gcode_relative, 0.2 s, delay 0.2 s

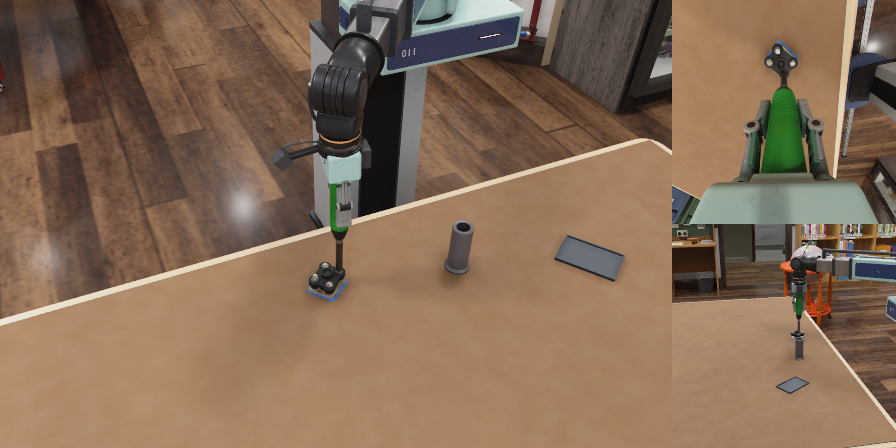R 499 -379 174, 0 1 -100, -98 18 0, 33. Base. Camera 1270 -720 879, -69 30 -66, 40 92 0

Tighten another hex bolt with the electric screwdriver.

G91 G1 X-0.1 Y0.0 Z-0.4 A0.0 B0.0 C0.0 S23.0
